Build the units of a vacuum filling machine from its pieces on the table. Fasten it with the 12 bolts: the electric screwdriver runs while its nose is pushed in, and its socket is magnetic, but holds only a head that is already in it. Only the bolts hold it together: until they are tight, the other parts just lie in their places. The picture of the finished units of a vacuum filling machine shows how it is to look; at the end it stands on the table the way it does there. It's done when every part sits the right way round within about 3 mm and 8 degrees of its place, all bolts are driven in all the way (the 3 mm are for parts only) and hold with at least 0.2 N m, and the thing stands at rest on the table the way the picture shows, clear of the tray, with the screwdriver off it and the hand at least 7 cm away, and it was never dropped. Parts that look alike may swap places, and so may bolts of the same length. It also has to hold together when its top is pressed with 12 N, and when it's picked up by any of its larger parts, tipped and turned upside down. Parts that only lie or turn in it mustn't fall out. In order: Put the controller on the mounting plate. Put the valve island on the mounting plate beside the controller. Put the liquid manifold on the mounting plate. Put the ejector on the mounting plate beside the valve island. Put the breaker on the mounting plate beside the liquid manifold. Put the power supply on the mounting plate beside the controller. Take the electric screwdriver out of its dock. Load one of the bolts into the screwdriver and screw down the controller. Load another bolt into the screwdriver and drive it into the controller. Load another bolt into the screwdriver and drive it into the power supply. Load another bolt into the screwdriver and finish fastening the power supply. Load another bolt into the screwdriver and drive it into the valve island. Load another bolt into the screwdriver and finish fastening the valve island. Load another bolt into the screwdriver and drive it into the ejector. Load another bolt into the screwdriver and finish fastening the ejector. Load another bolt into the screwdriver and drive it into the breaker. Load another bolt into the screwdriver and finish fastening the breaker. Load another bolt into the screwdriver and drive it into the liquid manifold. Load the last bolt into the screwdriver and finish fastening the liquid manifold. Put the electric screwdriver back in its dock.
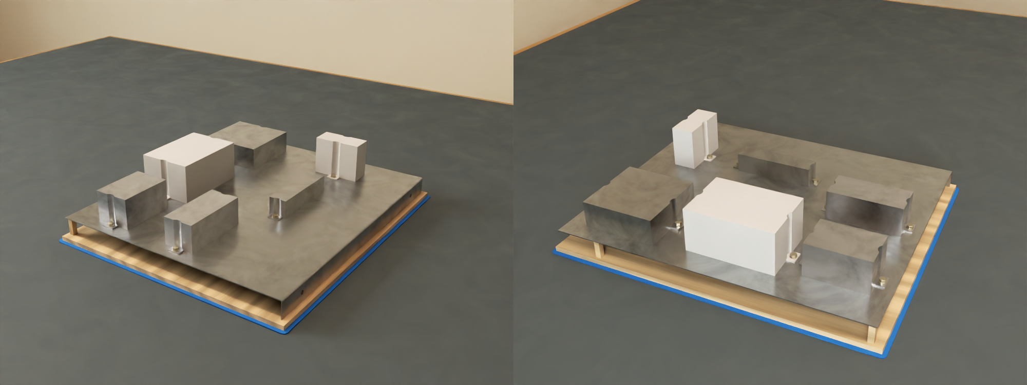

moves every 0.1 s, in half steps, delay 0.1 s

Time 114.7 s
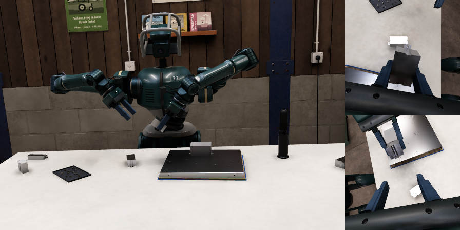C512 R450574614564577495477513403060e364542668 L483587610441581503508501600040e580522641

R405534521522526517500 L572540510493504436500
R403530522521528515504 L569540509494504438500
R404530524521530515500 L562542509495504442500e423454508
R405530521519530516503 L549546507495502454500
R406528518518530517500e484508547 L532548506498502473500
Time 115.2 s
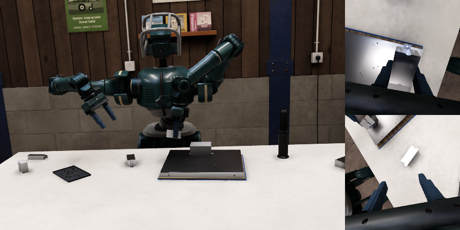C512 R425582620551586496451526417070e356546682 L500598613491600500512501599040e564507643

R406528516518530517503 L517548504500500488500
R407528517517530516500 L507548503
R406532518517532516503 L500536500
R407534520515532517500 L500522500
R407532520514532515504 L500508500
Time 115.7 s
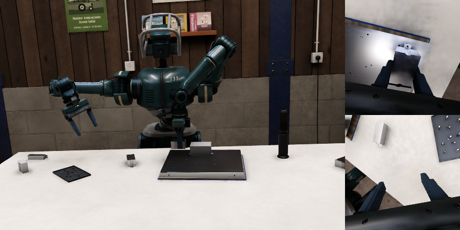C512 R402589625539592497428529436076e353549695 L503609613500600499512501599040e556508640

R404530519512532516500 L500502500
R403530518511532517503
R403530515511534517500
R402528516511534517503
R404526519509534518500
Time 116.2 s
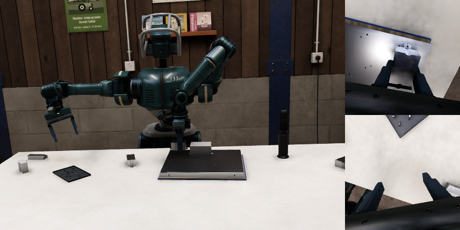C512 R374598630523597498408522468086e351554704 L503611613500600499512501599040e556509640

R405526521508534516504
R407526520508534516500
R409526516505534516503
R408528515503534517500
R417530514502530515500
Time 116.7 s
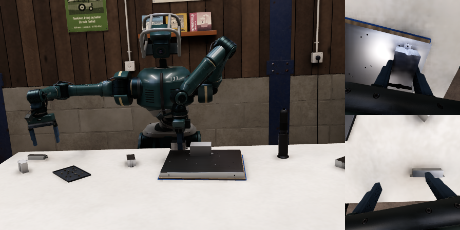C512 R349605635509600499400509499093e351556709 L503611613500600499512501599040e556509640

R432532512501524513500
R456528508501516509500
R480520505
R494510501501502502505
hold
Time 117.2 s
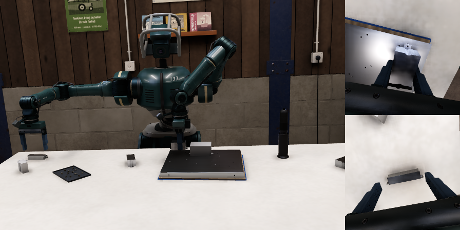C512 R337611637501600500401501515093e351556711 L503611613500600499512501599040e556509640

hold
R500500500498498501497
hold
R500500500500500500500
hold
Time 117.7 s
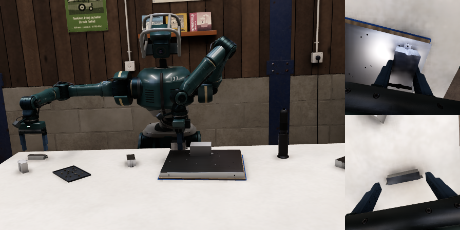C512 R337612637500600500401500515095e351556711 L503611613500600499512501599040e556509640

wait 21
L500502500
L500506500
L500512500
L500514500500502500500
L500516500
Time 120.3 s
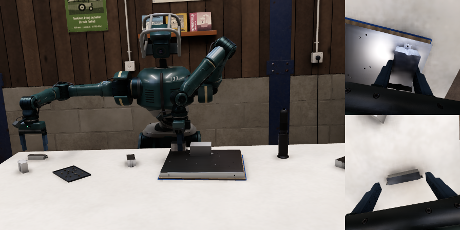C512 R337612637500600500401500515095e351556711 L503612613500600499512501599040e556509639

L500514500
L500510500501500502500
L500508500
L501506502
L501506502
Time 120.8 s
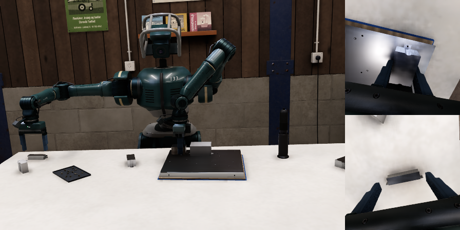C512 R337612637500600500401500515095e351556711 L503616613499600500513500599040e555511638

hold
L500502500
hold
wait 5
L500502500500500500514
L500502500500500500512
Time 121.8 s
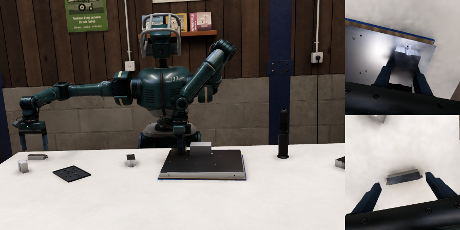C512 R337612637500600500401500515095e351556711 L503616613499600499513501599040e555511637

L500502500
hold
L500498500
L500490500
L499480498
L500468500
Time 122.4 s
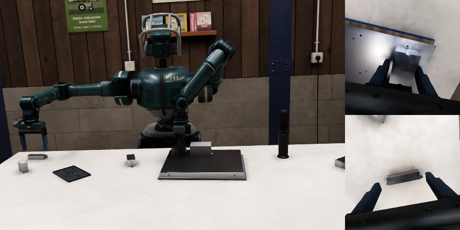C512 R337612637500600500401500515095e351556711 L503617613499600499513501599052e555511638

L500458500
L500454500
L502456499
L502470499
L502484499
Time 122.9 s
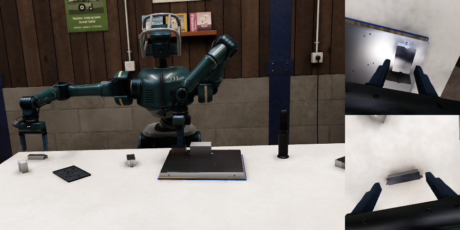C512 R337612637500600500401500515095e351556711 L503606613499600499513501599052e558507642

hold
L500498500
hold
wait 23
R501506502
R499516503
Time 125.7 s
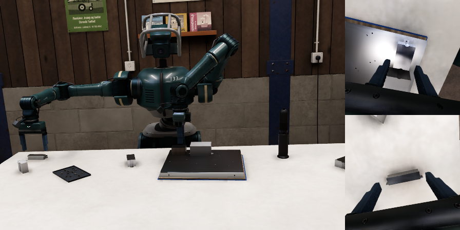C512 R337612637500600500401500515095e351556711 L504603613499600499513501599052e559506643

R499530503
R501538502
R501540502
R499534503
R498522501
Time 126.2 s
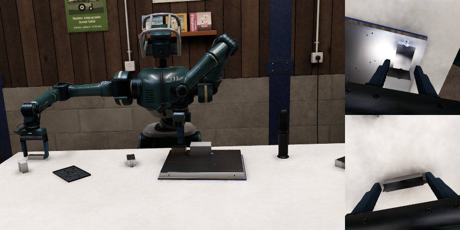C512 R337620638500600500401500515095e351557711 L504603613499600499513501599052e559506643

R497512499
hold
hold
R500498500500500500473
hold
hold
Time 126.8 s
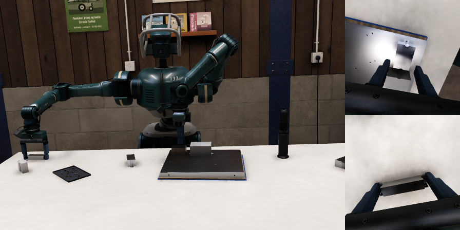C512 R336623638500600500401500515095e351557710 L504603613499600499513501599052e559506643

hold
R500500500
hold
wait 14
R500494500 L493496500500506504500
R498482501 L483488499499516510497
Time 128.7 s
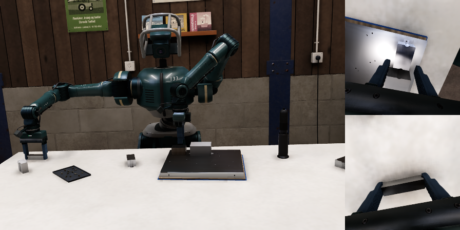C512 R336623638501600500401501515081e351557710 L504603613499600499514501599052e559506643

R504466500499498498500 L467478499499532517507
R515450498498494497500 L451466500496546524497e543536485
R538450493499486494500 L442458498495556529500
R565456488500474488500 L442454494491560531496
R583466482498466485500 L440452495488560533500
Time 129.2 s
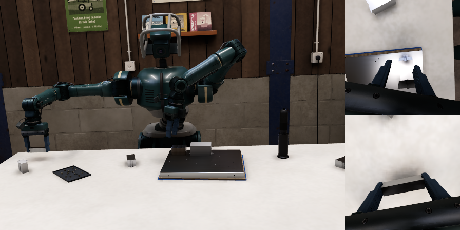C512 R342613637504600499400504508081e351557712 L492595613479598500549510587044e567512640

R591470479496462482500 L439452496483558534497
R592470478493460481500 L439452496479558534500
R592472478493462481500 L439452496477556535497
R592472478491462482500 L439452496474554535500
R592470478488462481500 L442454494472552534497
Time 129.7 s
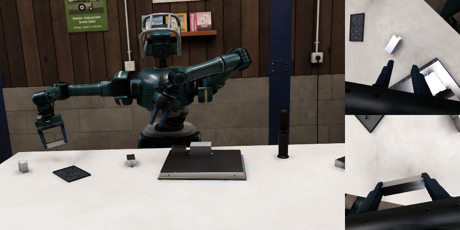C512 R363606632519598499405518476081e351556708 L477583612454589502576539552038e572522637

R592466478488462481500 L442458494467550534500
R592464478488462481500 L440464495466546533500
R595462479486462481500 L443476500472536527500
R593464480484464482500e504486469 L451492500481524519500
R592464481482464483500 L468502501490514511500
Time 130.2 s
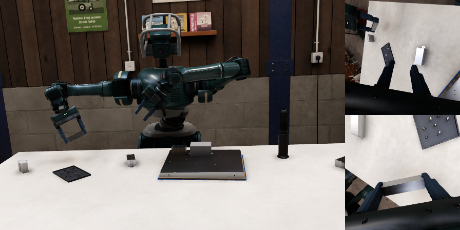C512 R390596626537593498426528439081e352554700 L461573611431572505572569501035e571531632

R591466479482464483500 L484506501
R592468481481466481500 L494506501498500501500
R593468480480466482500e509488461
R594468482478466483500
R593466483475466482500
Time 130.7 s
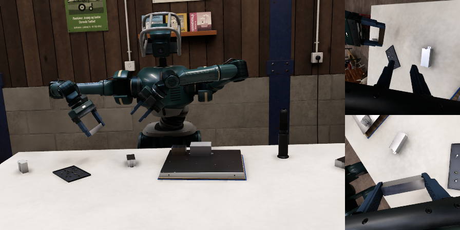C512 R415588620552585497454524415081e353551690 L457574611429570505570571495035e568533630

R592466481475468482500
R594466477475470482500e521488450
R596466476475470482500
R589468480476472484500 L500498500
R577480483480480487500
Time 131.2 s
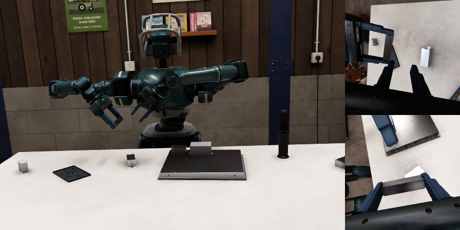C512 R440580615566575496484508402081e358549677 L457574611429570505570571496035e568534630

R563498487485488491500
R541508491491492494500
R519510493
R504506495
hold
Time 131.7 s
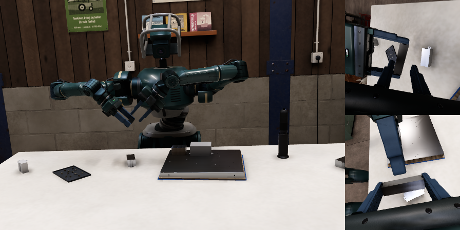C512 R452580612571571496494500400081e362550669 L457574611429570505570571495035e568533630

R500500500
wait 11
L498502501
L494504501
L485510502
L476518503502502499500
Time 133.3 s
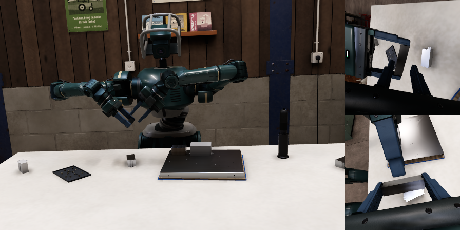C512 R452580612571571495494500400081e362550669 L456575611429570505570571495035e568534630

L472526503
L472526501
L478520499
L488510500
L494504501
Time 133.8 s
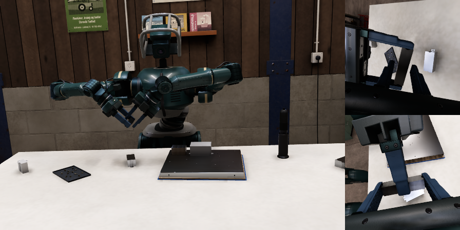C512 R452580612571571495494500400081e362550669 L450580612429570507570571495035e561535627

hold
hold
L500500500500500500474
hold
hold
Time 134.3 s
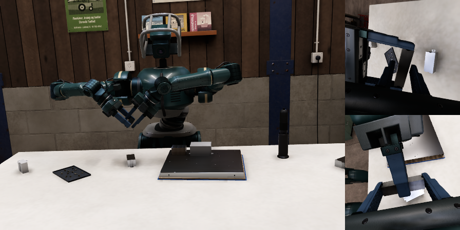C512 R452580612571571495494500400081e362550669 L449580612429570506570571495032e560536627

hold
hold
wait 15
R500500500500500500514
R500500500500500500512
hold
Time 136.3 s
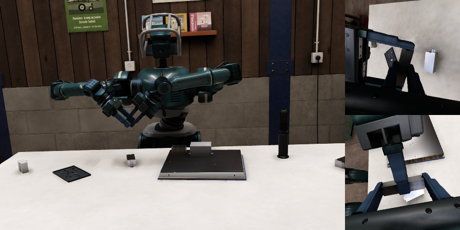C512 R452580612571571495494500400086e362550669 L449581612429570507570571495020e560536627

hold
hold
R494496501
R485488502
R473476502
R463470502501502502496
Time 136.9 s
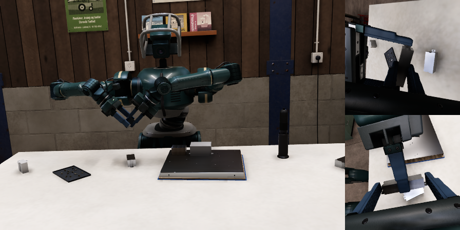C512 R450579612571571495494500400093e362550669 L449581612429570507570571495020e560536627

R468480498510512508500
R479500496518520515493 L503498501
R493524497528530523500e512472485 L513502494496506498500
R502542496534540528492 L528506488489512493500
R507552496533548531500 L552512477478522488500
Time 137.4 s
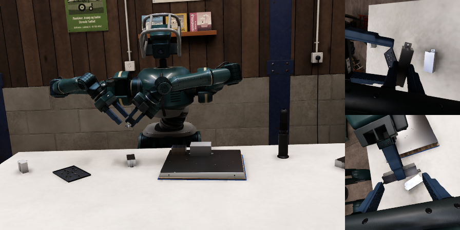C512 R444577612563578495479511403082e362546670 L450581612430571507571570493020e561536627

R507554493532550532493 L570514469471534483500
R507554493529552532500 L583516463469540479500e531502509
R508554490525554534492 L587518463467542478500
R507554493523554533500 L589520461467544478500
R509554492518556533493 L590522459469548477500
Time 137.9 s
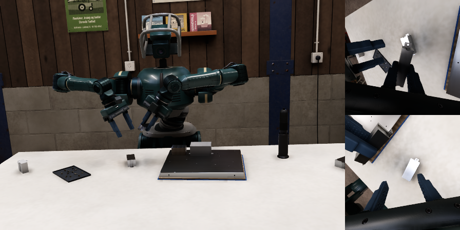C512 R446591610535594497434523429059e370539660 L468585604444583506573552456020e568537629

R507552493514556534500 L589522457474548476500
R509550495511556533496 L590520459476548477500
R508546497507548526500e554484462 L590520459478550476500
R506544499504536521500 L586520461480552475500
R504530500502520511500 L588518464483552476500
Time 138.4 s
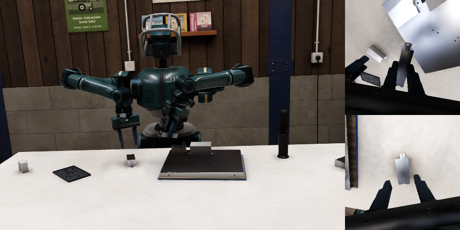C512 R449605609506600500404506472048e385534648 L493591593466594505551523417020e574539631

R502516499500508504500 L591518465485552476500
R500506500 L593518464488552477500e511498507
L587518463490552476500
L575520465491548477500
L565526472495542480500
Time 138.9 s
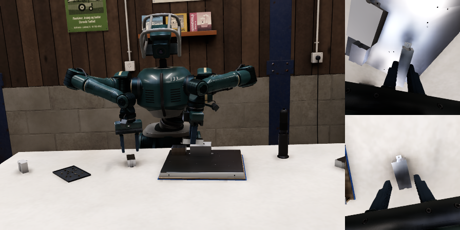C512 R449609609500600500402500481048e388535646 L517597583489599503510504401020e577540632

L545538482497528488500
L524548492499514494500
L507548500
L501542502
L502528499
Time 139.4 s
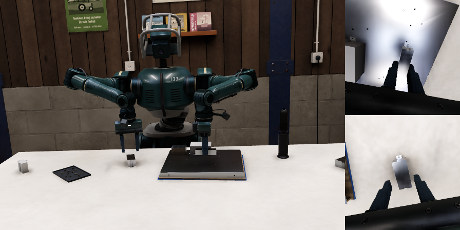C512 R450609609500600500402500481048e388534646 L527607579500600502488502401020e578544632

L502514499
hold
hold
hold
hold
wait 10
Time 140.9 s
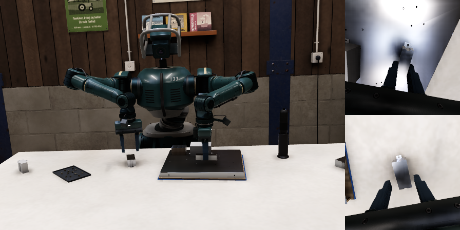C512 R450609609500600500402500481048e388534646 L527611578500600502488502401020e578546632

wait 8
L501500502
L500502500
L498506501
L498510501499502498500
L497514502
L497514502
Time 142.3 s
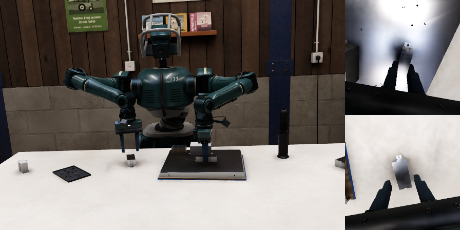C512 R450609609500600500402500481048e388534646 L527613579501600501487501401020e578546631

L498512501
L500510500
L500508500
L498506501
L499506503
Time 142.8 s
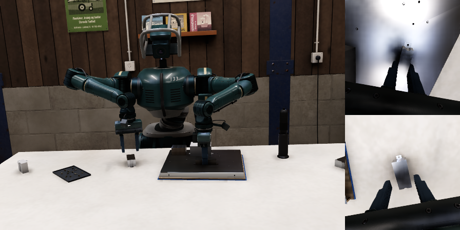C512 R450609609500600500402500481048e388534646 L527617579501600501487501401020e578548631

hold
hold
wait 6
L499506503503500501514
L499506503503500501513
hold
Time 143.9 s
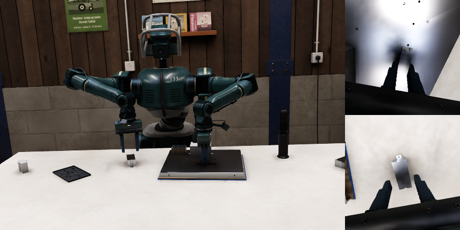C512 R450609609500600500402500481048e388534646 L527617579501600501487502401024e578548631

hold
L500498500
L501490497
L501476497
L499464498
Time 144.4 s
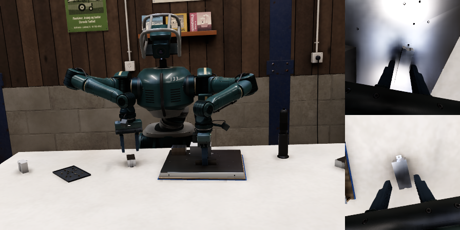C512 R450609609500600500402500481048e388534646 L527616579501600502487502401033e578548631

L500456500
L500462500
L502474499
L500488500
L500496500
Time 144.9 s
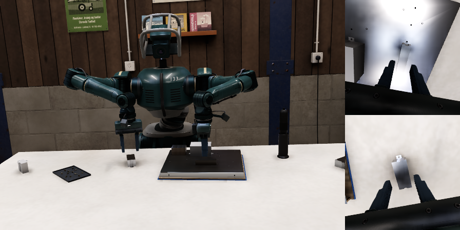C512 R450609609500600500402500481048e388534646 L527607579501600502487502401033e578544632

Le498492501
hold
hold
hold
hold
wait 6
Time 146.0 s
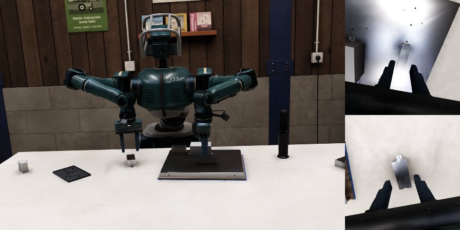C512 R450609609500600500402500481048e388535646 L527607579501600502487502401033e578543632

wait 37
R500506500
R500514500
R502526499
R502534499
R497538499
R496538500e503512493
